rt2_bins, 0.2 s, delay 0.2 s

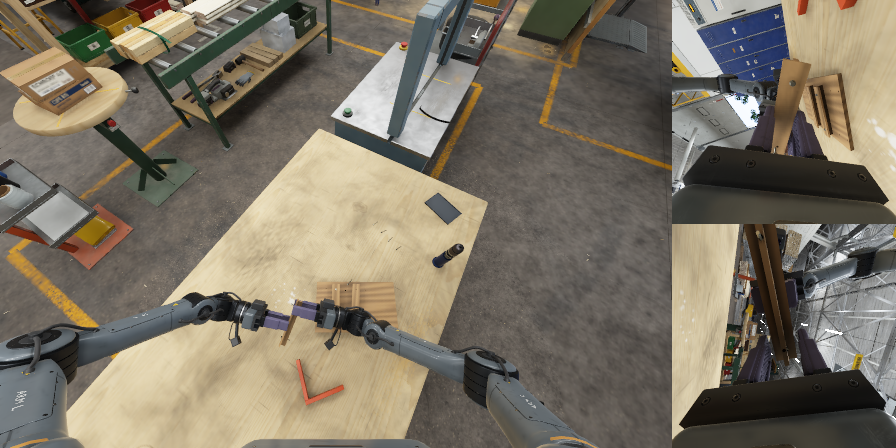R 296 126 163, 20 96 18, -47 -7 88, 40. L 252 164 142, -20 -96 -19, 47 7 -88, 28. Base. Head 0 64. Camera 222 0 931, 44 0 -90, 0 -100 0

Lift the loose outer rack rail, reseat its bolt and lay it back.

0 124 123 126 130 130 123 147 128 128 128 128 128 128 255 128 128 128 128 128
